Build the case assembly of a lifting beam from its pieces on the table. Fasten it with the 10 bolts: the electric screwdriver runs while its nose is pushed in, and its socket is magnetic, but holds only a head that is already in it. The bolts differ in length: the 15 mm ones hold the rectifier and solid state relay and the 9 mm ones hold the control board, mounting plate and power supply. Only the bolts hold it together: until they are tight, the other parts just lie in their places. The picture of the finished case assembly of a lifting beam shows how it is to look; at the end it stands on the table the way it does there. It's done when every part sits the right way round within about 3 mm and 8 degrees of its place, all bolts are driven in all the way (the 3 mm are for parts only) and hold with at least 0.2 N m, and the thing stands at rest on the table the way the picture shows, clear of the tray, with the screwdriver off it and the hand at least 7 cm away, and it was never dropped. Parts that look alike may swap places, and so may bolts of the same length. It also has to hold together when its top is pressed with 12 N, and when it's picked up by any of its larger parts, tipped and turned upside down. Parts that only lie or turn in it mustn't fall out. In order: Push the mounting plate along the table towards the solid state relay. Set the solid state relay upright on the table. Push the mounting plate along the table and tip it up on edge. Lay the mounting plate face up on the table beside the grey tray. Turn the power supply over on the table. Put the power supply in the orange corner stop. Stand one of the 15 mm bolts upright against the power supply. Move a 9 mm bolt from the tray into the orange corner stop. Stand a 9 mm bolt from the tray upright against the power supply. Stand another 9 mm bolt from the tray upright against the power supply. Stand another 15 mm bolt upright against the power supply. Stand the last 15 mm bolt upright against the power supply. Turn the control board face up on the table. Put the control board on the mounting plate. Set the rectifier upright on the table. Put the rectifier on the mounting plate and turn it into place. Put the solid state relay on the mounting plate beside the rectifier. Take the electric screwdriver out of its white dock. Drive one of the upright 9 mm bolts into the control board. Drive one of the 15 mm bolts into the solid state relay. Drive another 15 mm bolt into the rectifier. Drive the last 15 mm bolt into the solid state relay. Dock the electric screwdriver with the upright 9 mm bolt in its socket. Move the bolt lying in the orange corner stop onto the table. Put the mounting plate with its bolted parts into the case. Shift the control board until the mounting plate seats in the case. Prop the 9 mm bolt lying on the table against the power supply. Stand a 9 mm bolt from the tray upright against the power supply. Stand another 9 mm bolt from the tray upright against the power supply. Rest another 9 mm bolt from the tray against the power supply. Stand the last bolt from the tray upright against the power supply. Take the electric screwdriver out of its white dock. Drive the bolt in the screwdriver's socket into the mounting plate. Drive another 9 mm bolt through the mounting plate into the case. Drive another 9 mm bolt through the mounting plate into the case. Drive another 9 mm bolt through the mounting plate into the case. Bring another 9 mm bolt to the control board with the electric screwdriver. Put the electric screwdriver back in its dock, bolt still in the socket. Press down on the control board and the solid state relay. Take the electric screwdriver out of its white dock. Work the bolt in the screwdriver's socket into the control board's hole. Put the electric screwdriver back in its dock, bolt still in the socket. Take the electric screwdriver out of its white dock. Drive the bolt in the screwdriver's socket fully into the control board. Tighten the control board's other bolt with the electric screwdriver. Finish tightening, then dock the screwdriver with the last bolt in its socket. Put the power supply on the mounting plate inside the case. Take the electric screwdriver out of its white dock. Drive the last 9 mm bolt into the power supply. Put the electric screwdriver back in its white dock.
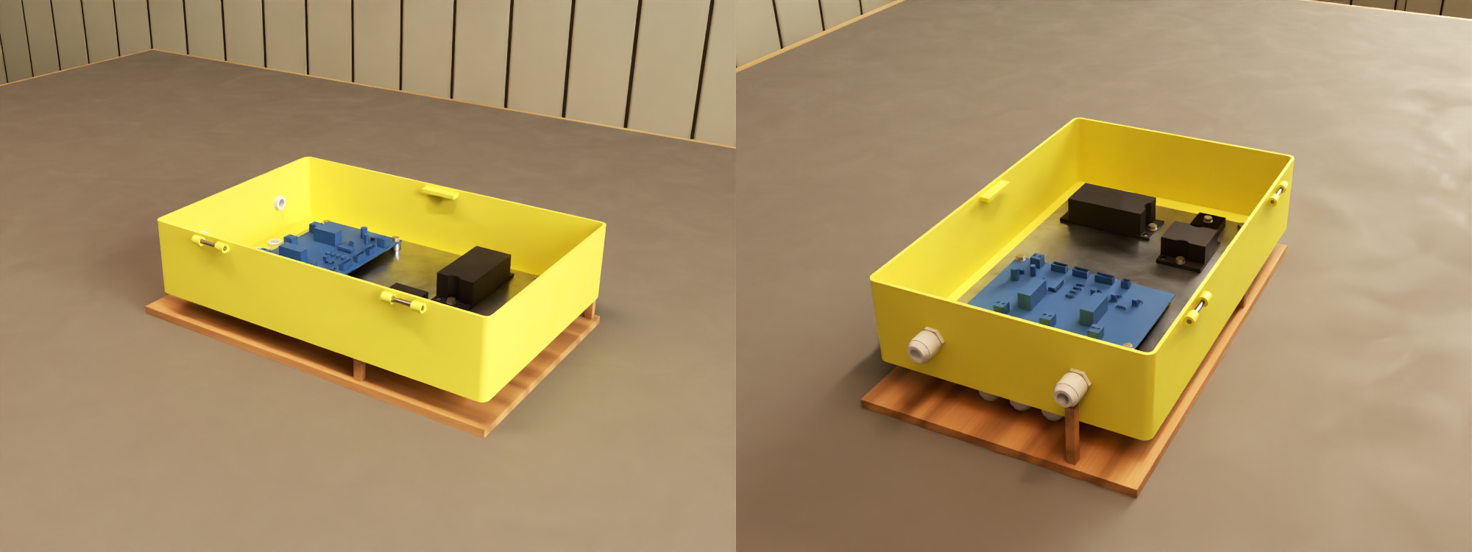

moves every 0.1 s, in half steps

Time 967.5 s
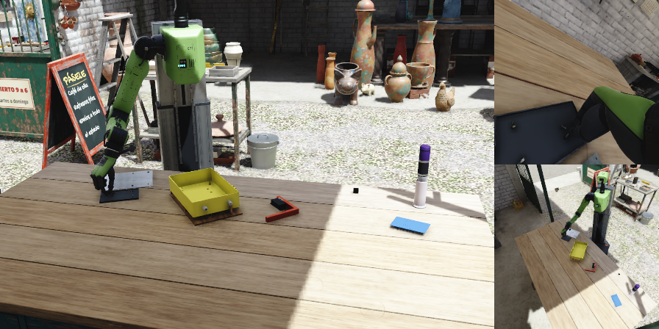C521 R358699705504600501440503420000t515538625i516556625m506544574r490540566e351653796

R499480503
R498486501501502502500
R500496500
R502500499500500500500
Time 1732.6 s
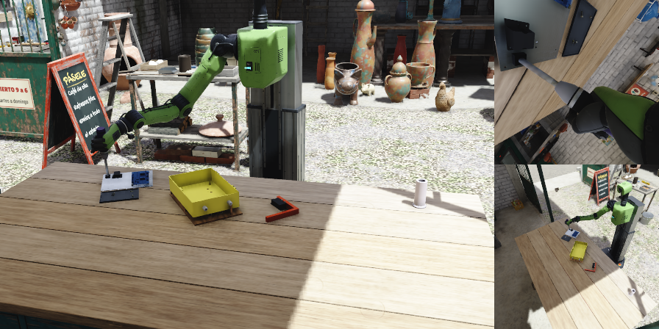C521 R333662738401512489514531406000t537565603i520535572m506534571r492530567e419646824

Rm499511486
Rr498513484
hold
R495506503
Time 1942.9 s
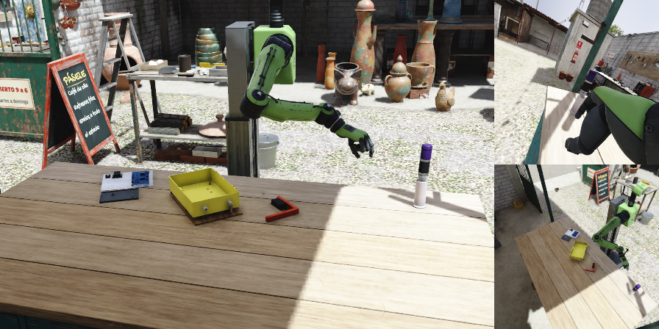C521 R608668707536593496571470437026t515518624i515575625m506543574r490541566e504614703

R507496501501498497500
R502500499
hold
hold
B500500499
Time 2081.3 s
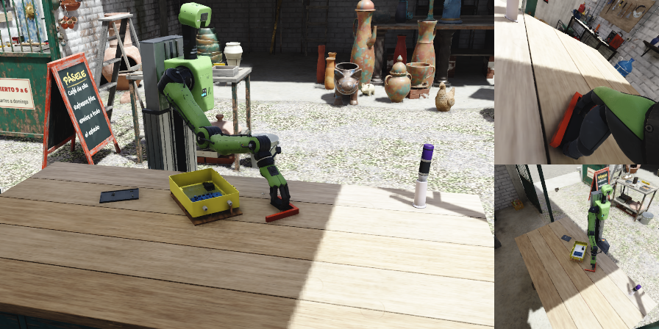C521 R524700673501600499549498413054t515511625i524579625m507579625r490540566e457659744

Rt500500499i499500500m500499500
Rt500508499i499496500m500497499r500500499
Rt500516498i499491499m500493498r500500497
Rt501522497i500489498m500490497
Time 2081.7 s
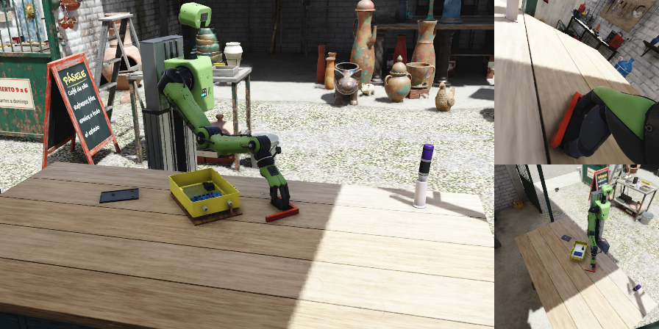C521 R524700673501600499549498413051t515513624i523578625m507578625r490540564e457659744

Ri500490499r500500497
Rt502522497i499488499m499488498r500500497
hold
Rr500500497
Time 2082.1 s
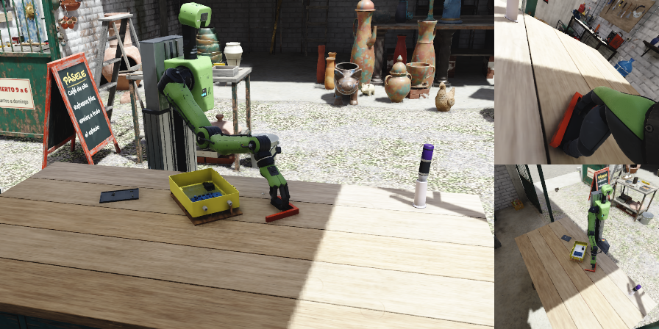C521 R524700673501600499549498413050t515513624i523577626m506577625r490540561e457659744

Rr500501497
Rt501523496
Rr500501498
Rr500501498
hold
Rr500501499
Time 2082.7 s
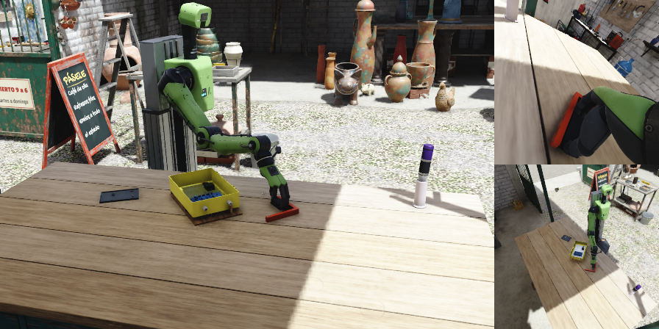C521 R524700673501600499549498413050t515513624i523577626m506577625r490543556e457659744

Rr500501499
hold
hold
hold
hold
hold
hold
Rm500489497
Ri499488498
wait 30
Rt500523497
hold
hold
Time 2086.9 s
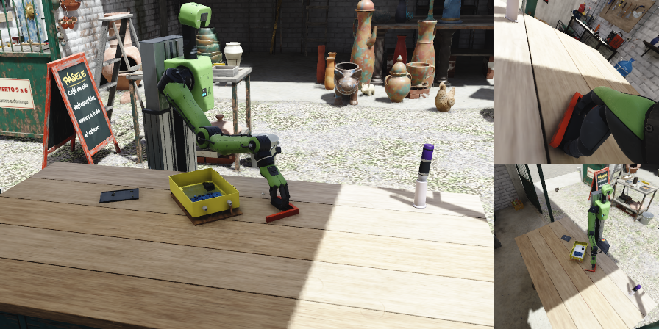C521 R524700673501600499549498413050t514512624i523577625m506577625r490543556e457659744

R498500501t502523496
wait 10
Rt502522497i499489498m500490497
Rt501510499i500495499m500495499
Rt500499500i500501500m499500500
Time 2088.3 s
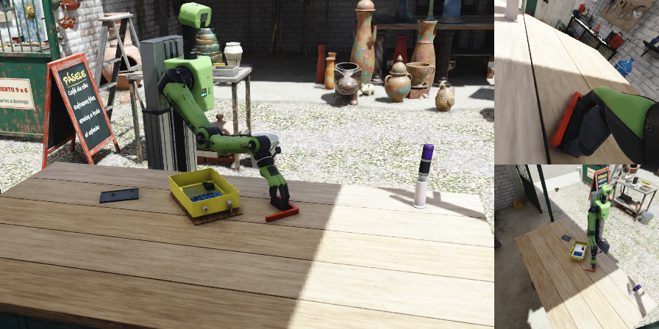C521 R524700673501600499549498413051t515512624i523577625m507577625r490543556e457660744

Rt500498500i500502500m500502500
Rt500498500i500503500m500503500
Rt500497500i500504500m500504500
Rt500493500i500508500m500508500r500499503
Rt500495500m500507500r500499505
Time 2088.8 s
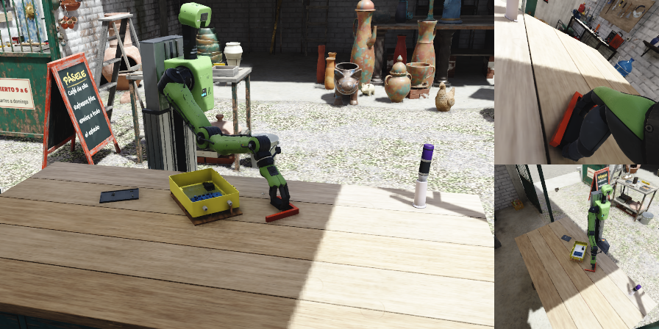C521 R524700673501600499549498413064t515506625i523585625m506584626r490542557e457660744

Rt500498500r500499505
Rt500501500r500499505
Rr500499505
Rt500501500r500499504
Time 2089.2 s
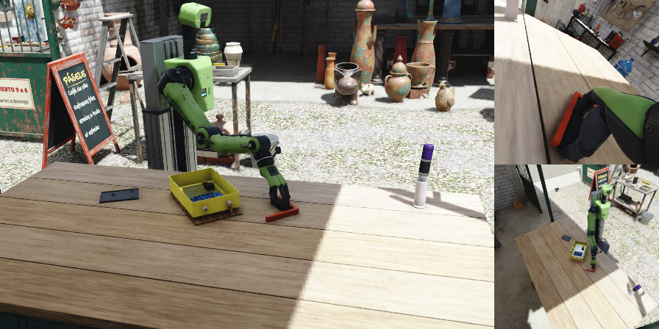C521 R524700673501600499549498413067t515506625i523587625m506587625r490541564e457660744

hold
hold
Rr500500501
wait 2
R500498500
R500496500
R500492500
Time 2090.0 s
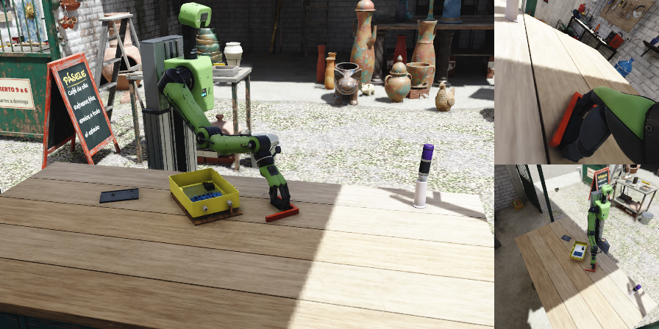C521 R524700673501600499549498413066t515506625i523587625m506587625r490541566e457660744

R500490500
R500486500
R500480500
R500474500
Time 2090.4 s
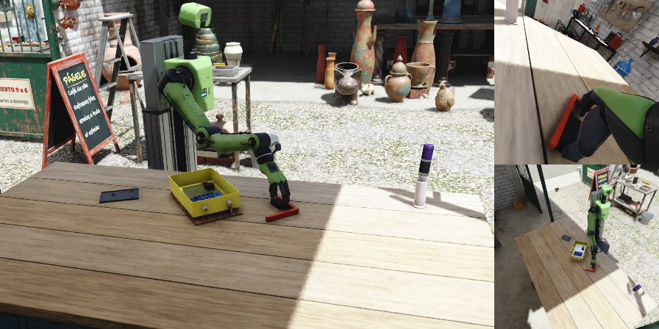C521 R524697673501600499549498413066t515506625i523587625m506587625r490541566e457659744

R500472500
R498474501
R498484501501500502500
hold
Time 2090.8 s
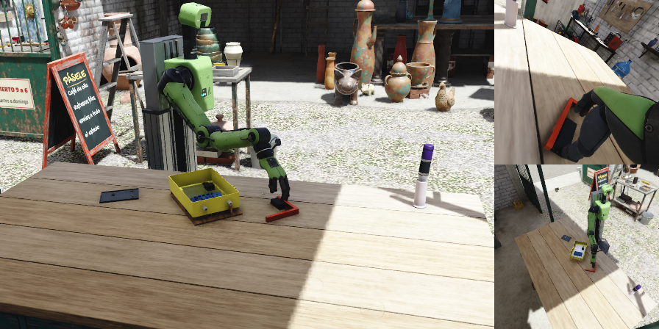C521 R523692673500600499548499413066t515506625i523587625m506587625r490541566e458658743

hold
hold
hold
hold
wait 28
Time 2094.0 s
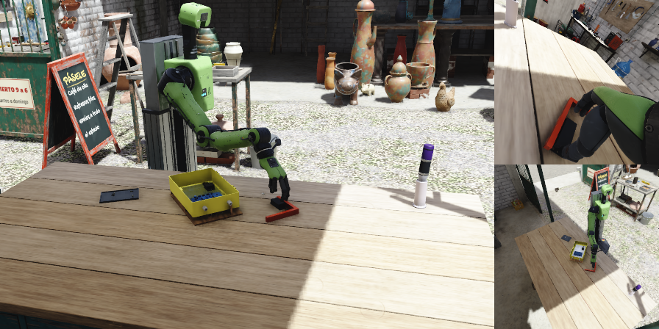C521 R523692673500600499548499413066t515506625i523587625m506587625r490541566e458658743

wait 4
R499504503499502498500
R500512504501504497500
R500520504
R501524502
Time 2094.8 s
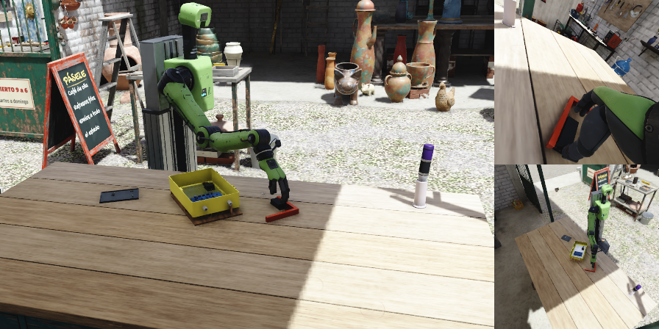C521 R523694673501600499547499412066t515506625i523587625m506587625r490541566e457659744

R501524502
R500520500
R500516500
R500512500500500500500
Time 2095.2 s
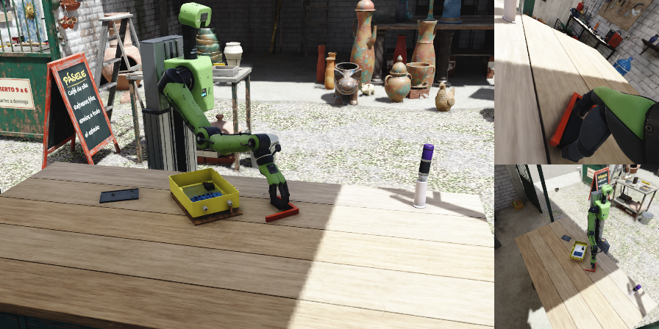C521 R523699673501600500547499412066t515506625i523587625m506587625r490541566e457660744

R501508502
R500506500
R500502500
hold
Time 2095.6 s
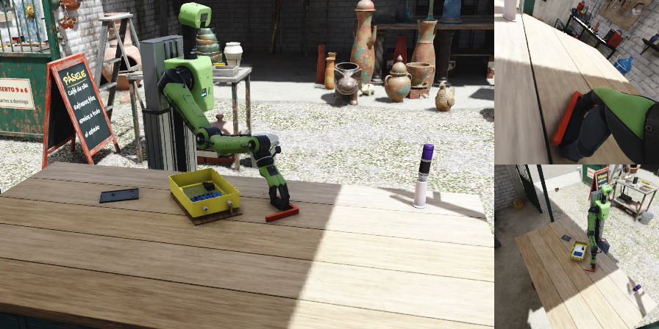C521 R523700673501600500547499412066t515506625i523587625m506587625r490541566e457660744

hold
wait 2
Rt500504500i500495500m500495500
hold
Rt500504500i500495500m500495500
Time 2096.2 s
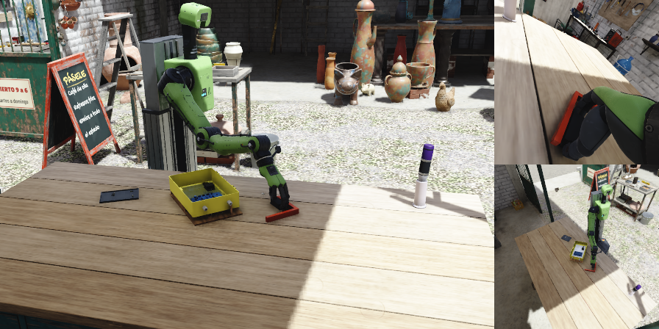C521 R523700673501600500547499412058t515509625i523582625m506582625r490541566e457660744

Rt500504500i500495500m500495500
Rt500504500i500495500m500495500
Rt500504500i500495500m500495500
Rt500502500i500499500m500499500
Rt500511499i500496500m500496499r500500498
Rt501519498i499492499m500492498r500500497
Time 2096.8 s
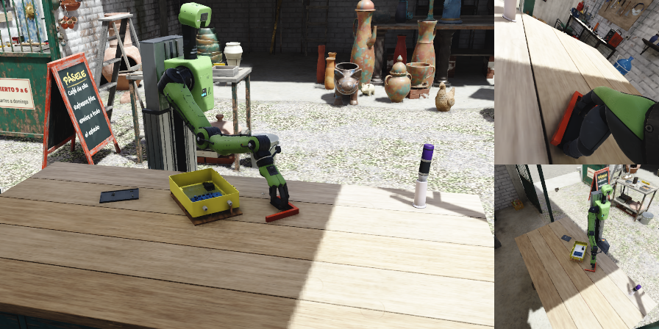C521 R523700673501600500547499412051t515512624i524579626m506579626r490541565e457660744

Rt501522496i499490498m500490497
Rt502523496i499488498m500488497r500500497
Ri499488498m500488497r500500497
hold
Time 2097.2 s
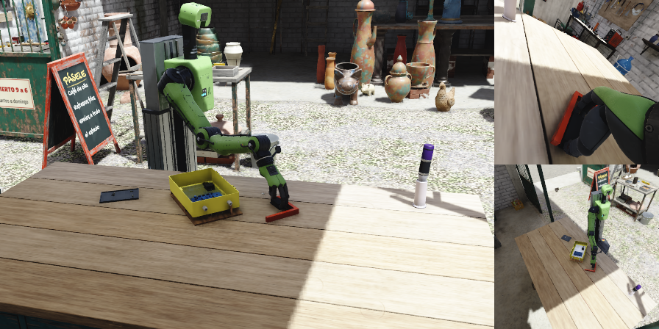C521 R523700673501600500547499412050t515514624i523578625m507578625r490541561e457660744

Rt501522496m499488497r500500497
hold
Rr500501497
hold
Rr500501498
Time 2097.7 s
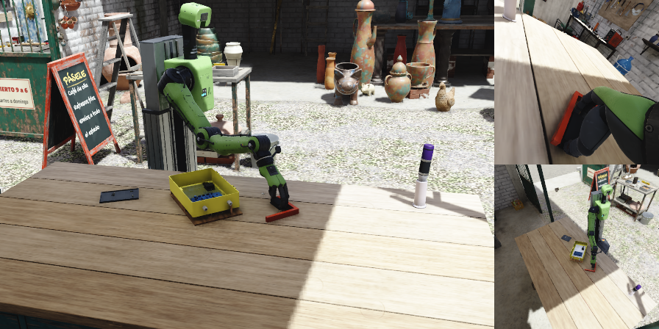C521 R523700673501600500547499412050t515514624i523578625m506578625r490542557e457660744

Rr500501498
hold
Rr500501499
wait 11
Rt500522496
hold
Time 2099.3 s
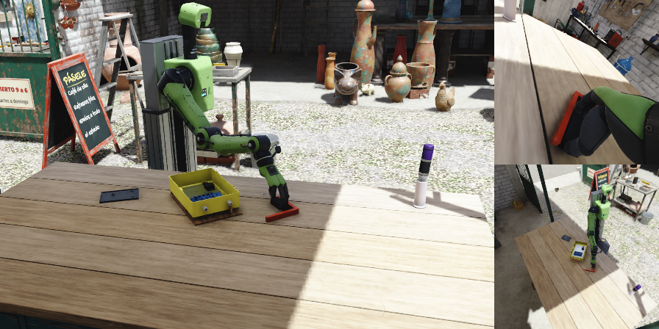C521 R523700673501600500547499412050t515514624i523578625m506578625r490543556e457660744

hold
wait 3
Rt502522496
hold
hold
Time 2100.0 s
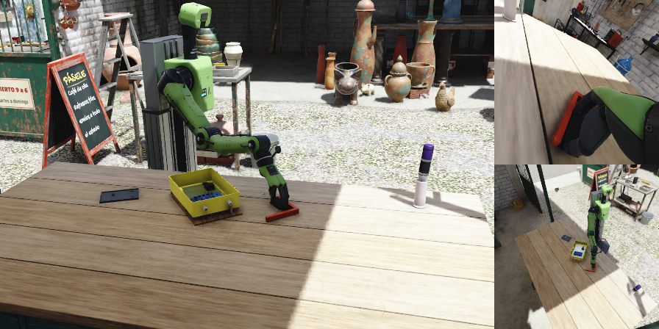C521 R523700673501600500547499412050t515514624i523578625m506578625r490543556e457660744

hold
hold
hold
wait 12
Rt501522496
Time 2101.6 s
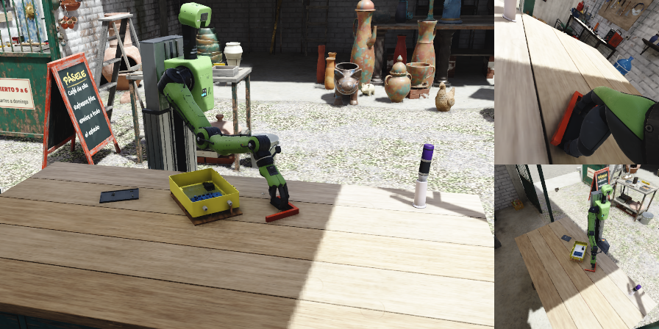C521 R523700673501600500547499412050t515514624i523578625m506578625r490543556e457660744

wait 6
R500500500498498501500
R500500500499496503500
hold
hold
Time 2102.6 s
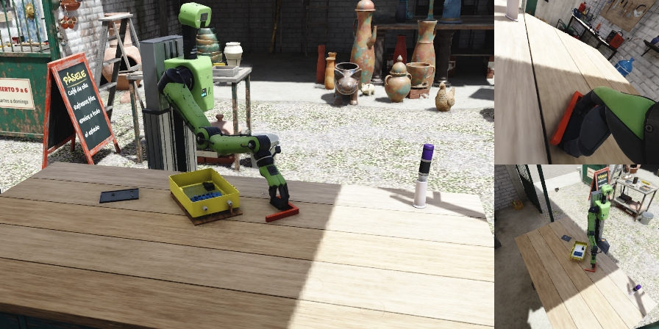C521 R523700673500600499549499413049t515514624i523578625m506578625r490543556e457660744

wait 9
Rt501514498i500493499m500493498
Rt500502500i500499500m500499500
Rt500499500i500501500m500501500
Rt500498500i500503500m500503500
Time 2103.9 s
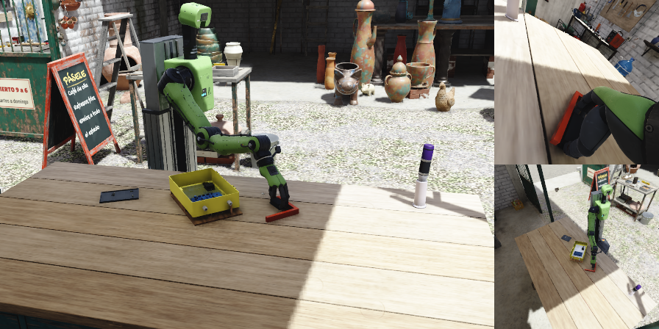C521 R523700673500600499549499413054t515511624i523580625m506580625r490543556e457660744

Rt500497500i500504500m500504500
Rt500495500i500506500m500506500r500499502
Rt500494500i500506500m500506500r500499505
Rt500497500r500497506
Rr500498506
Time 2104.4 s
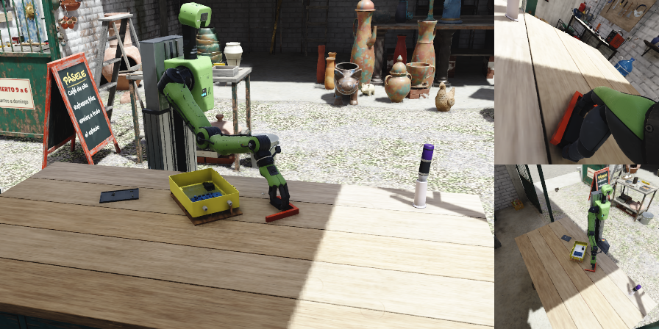C521 R523700673500600499549499413066t515506624i523586625m506586625r490541560e457660744

Rr500499505
Rr500500504
hold
hold
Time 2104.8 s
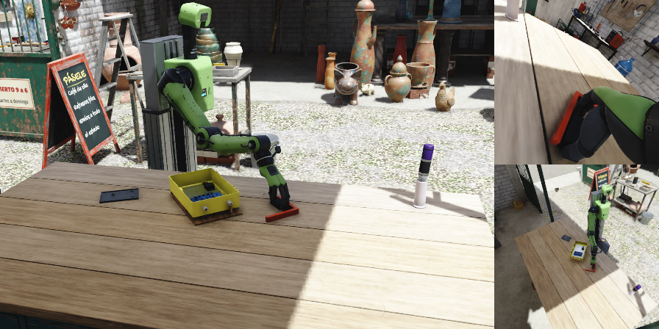C521 R523700673500600499549499413066t515506624i523587625m506587625r490540566e457660744

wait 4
R500498500
R500496500
R500492500
R500488500
R500484500
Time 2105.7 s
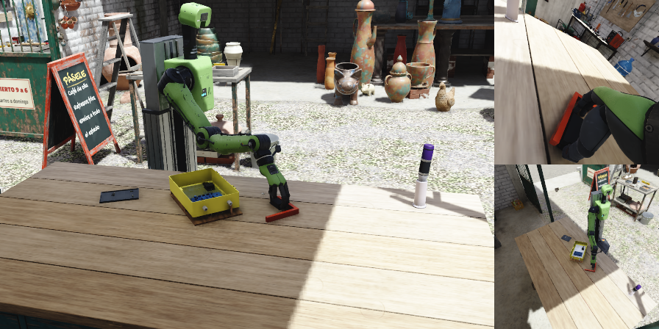C521 R523699673500600499549499413066t515506624i523587625m506587625r490540566e457660744

R500480500
R500476500
R500472500
R498474501
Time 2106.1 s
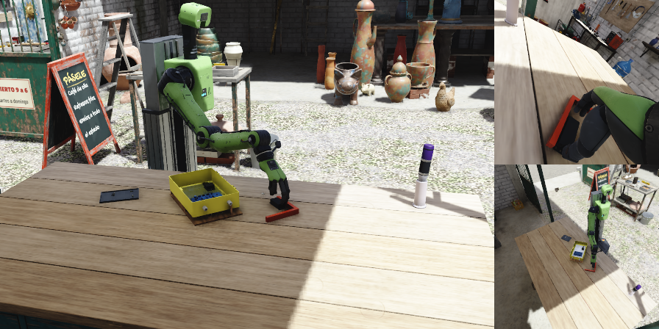C521 R523694673500600499548499413066t515506624i523587625m506587625r490540566e457659744

R498484501500500500500
hold
hold
hold
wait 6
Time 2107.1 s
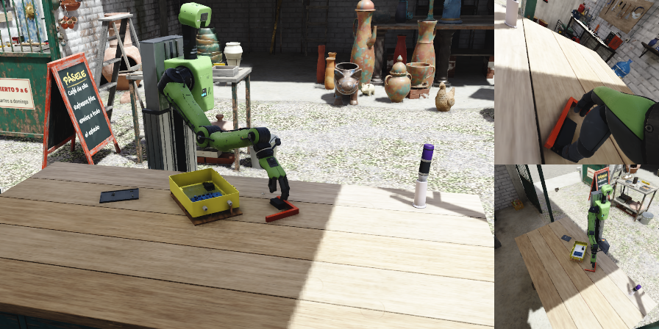C521 R523692673500600499548499412066t515506624i523587625m506587625r490540566e457658743

hold
hold
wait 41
Ri500501500
Rt500497501i499505501m500492498
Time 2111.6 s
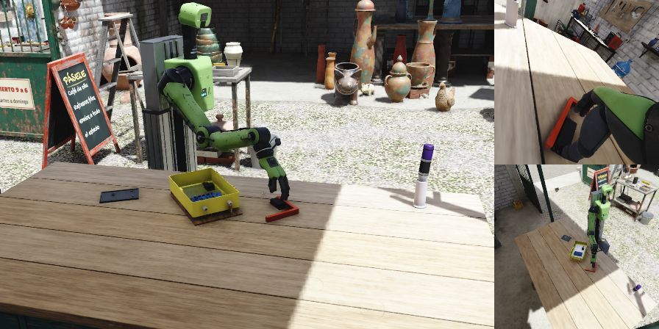C521 R523692673500600499548499412066t515506624i523587625m506587625r490540566e457658743

Rt500491501i496511501m499473486
Rt501485499i494514499m499459463
Rt500486498i493512498m500469456
Rt500491498m501485470
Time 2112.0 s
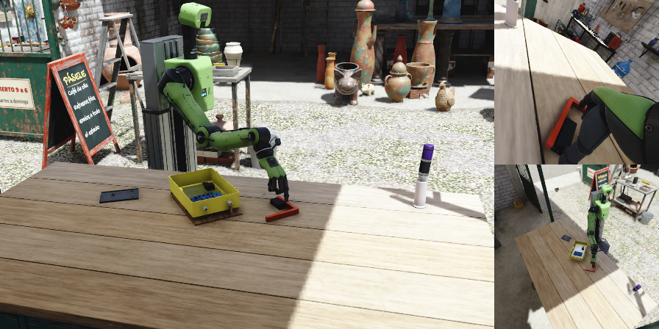C521 R523692673500600499548499412067t515492624i517602625m505546590r490540566e457658743

hold
Rm501499494
Ri500501500m500500495
hold
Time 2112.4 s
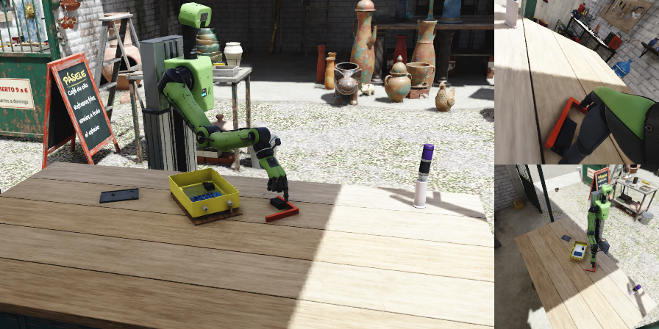C521 R523692673500600499548499412071t515488623i515606624m506543575r490540566e457658743

hold
hold
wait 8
R500492500
R500478500e500482500
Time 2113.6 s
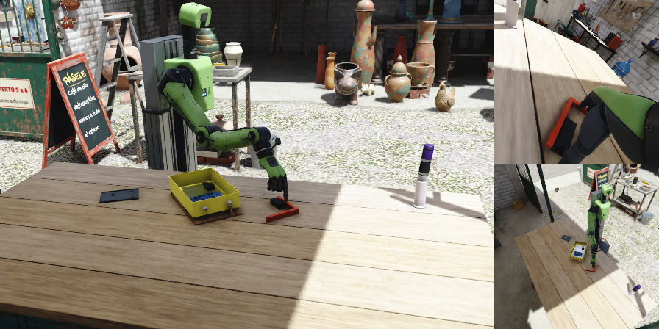C521 R523691673500600499548499412071t515488623i515605624m506543574r490540566e457658743

R500462500e500464500
R501448502e498448501
R501442502e498440501
R500436500e498434501
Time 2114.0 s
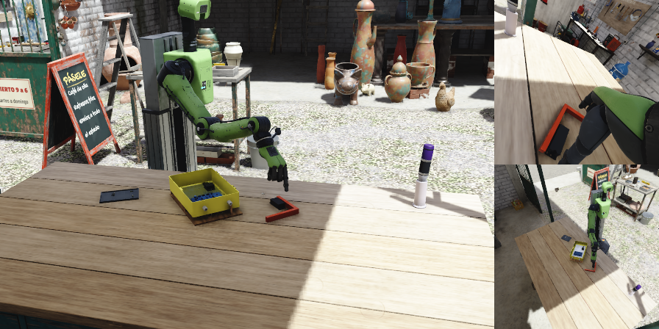C521 R523680673500600499548499412071t515488623i515605624m506543574r490540566e458649743

R500436500e496430502
R500438500e495430504
R498446501e495434504
R498460501e494444505
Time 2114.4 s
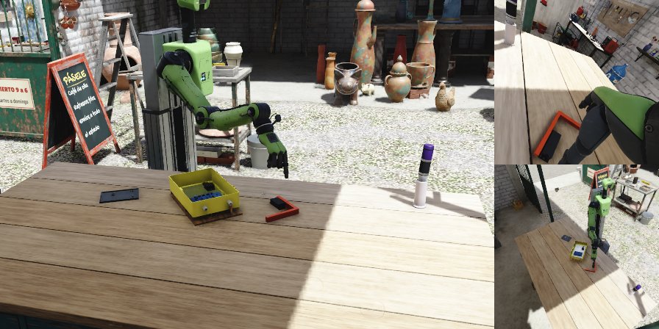C521 R523668673500600499548499412071t515488623i515605624m506543574r490540566e458638743

R498478501e494460505
R501492502
hold
hold
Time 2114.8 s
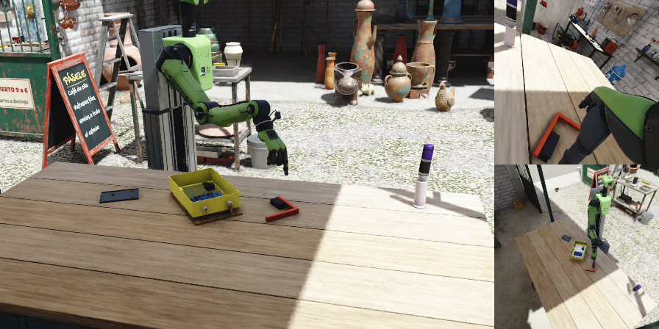C521 R523666673500600499548499413071t515488623i515605624m506543574r490540566e458633743

hold
hold
hold
B500500503
R512500507500496500500 B500500516
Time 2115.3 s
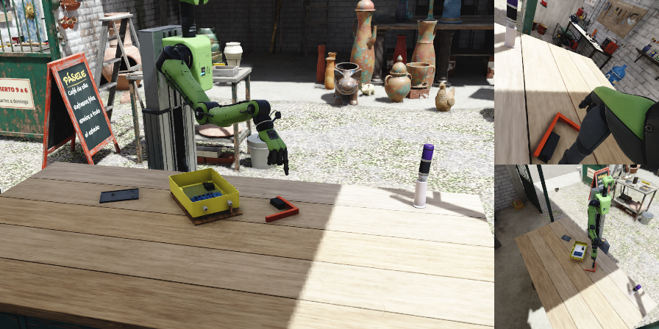C521 R524666674500600499549499413071t515488623i515605624m506543574r490540566e458633743

R538500524501490497500 B500500534
R567498544503484496500 B500500548
R567498548503486496500 B500500550
R536498529501492497500 B500500540
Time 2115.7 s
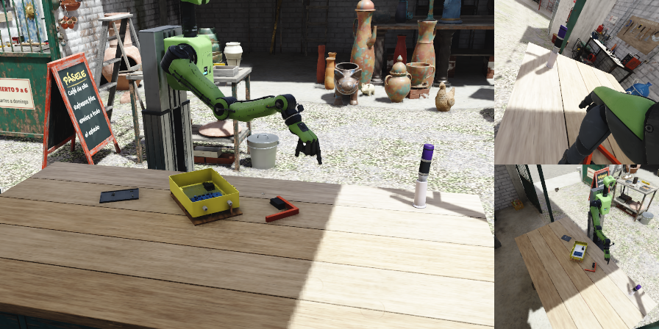C521 R556666698502600501567499426071t515488623i515605624m506543574r490540566e475631752

R490500494500502500500 B500500521
R454500458498512501500
R439500445496516502500
R452502459497512504500
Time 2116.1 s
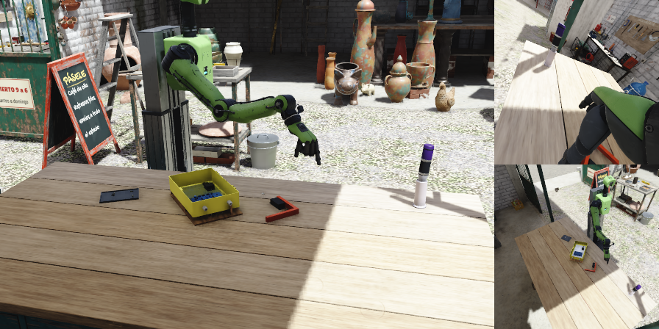C521 R551666693501600499563498422071t515488623i515605624m506543574r490540566e475633752

R475498481
R490500494
R497500499
hold
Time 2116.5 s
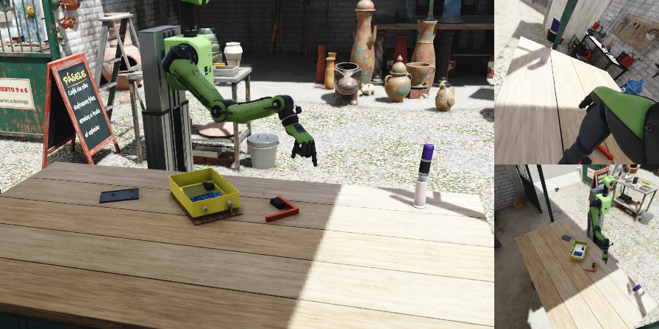C521 R549666691500600499562499421071t515488623i515605624m506543574r490540566e473634750

hold
R500498500
hold
R500500500
R500498500
R500494500
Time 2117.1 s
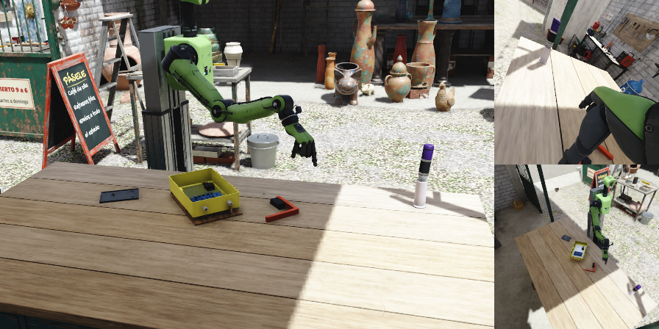C521 R549666691500600499562499421071t515488623i515605624m506543574r490540566e473633750

R500490500
Re498490501
hold
hold
